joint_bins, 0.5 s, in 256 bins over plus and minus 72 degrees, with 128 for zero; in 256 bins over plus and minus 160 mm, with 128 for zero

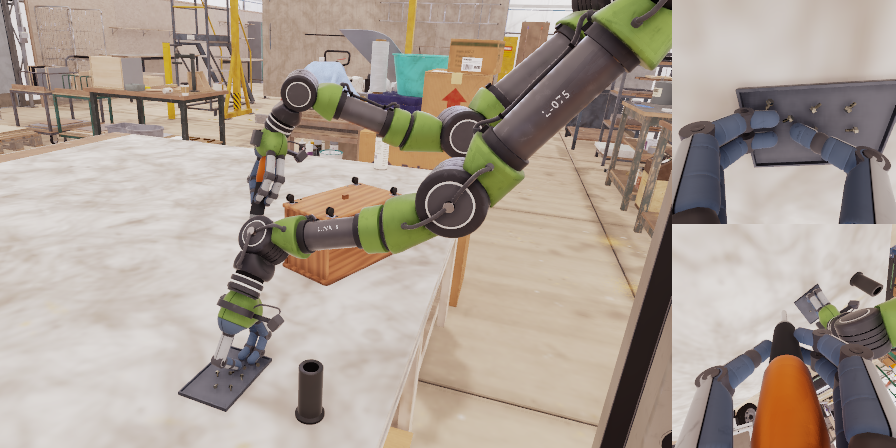R joints -20 38 71 -8 -78 -116, 705 56 255, 1 49 -87, -81 52 28, 19, tips 0 -18 145, 12 19 146, -12 17 146. L joints -2 29 45 -42 -71 -86, 632 269 4, 0 0 -100, 21 98 0, 10, tips 0 14 130, 12 -13 131, -12 -13 131. Torso joints 688. Base. Camera 247 913 565, 30 -89 -35, -94 -33 4

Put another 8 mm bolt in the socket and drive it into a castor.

128 128 128 128 128 128 8 128 128 128 128 128 128 128 128 128 128 128 127 128 128 128 1 128 124 125 128 132 126 128 132 127 128 128 128 128
